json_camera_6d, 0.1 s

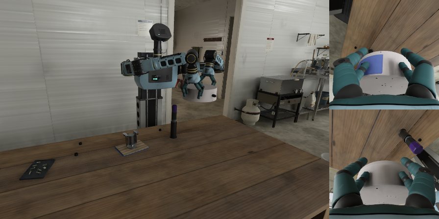R 163 -88 1130, 10 86 50, -87 -17 46, 70, tips 19 -43 131, 19 43 131, -19 44 131, -19 -44 131. L 280 -152 1331, -14 99 8, 87 17 -46, 70, tips 19 43 131, 19 -43 131, -19 -44 131, -19 43 131. Base. Camera 1320, 2 -95 -30
{"right": {"position": [0.163, -0.088, 1.130], "rotation": [-0.486, 0.483, -0.728, -0.868, -0.174, 0.464], "gripper": 0.070, "thumb": [0.019, -0.043, 0.131], "index": [0.019, 0.043, 0.131], "middle": [-0.019, 0.044, 0.131], "ring": [-0.019, -0.044, 0.131]}, "left": {"position": [0.280, -0.152, 1.331], "rotation": [0.467, -0.004, 0.884, 0.872, 0.165, -0.461], "gripper": 0.070, "thumb": [0.019, 0.043, 0.131], "index": [0.019, -0.043, 0.131], "middle": [-0.019, -0.044, 0.131], "ring": [-0.019, 0.043, 0.131]}, "base": [0.000, 0.000, 0.000]}

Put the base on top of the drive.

{"right": {"position": [0.165, -0.091, 1.135], "rotation": [-0.476, 0.492, -0.729, -0.873, -0.169, 0.457], "gripper": 0.070, "thumb": [0.019, -0.043, 0.131], "index": [0.019, 0.043, 0.131], "middle": [-0.019, 0.023, 0.129], "ring": [-0.019, -0.023, 0.129]}, "left": {"position": [0.277, -0.152, 1.326], "rotation": [0.465, 0.006, 0.885, 0.873, 0.165, -0.459], "gripper": 0.070, "thumb": [0.019, 0.043, 0.130], "index": [0.019, -0.043, 0.131], "middle": [-0.019, -0.028, 0.130], "ring": [-0.019, 0.027, 0.130]}, "base": [0.000, -0.005, 0.000]}
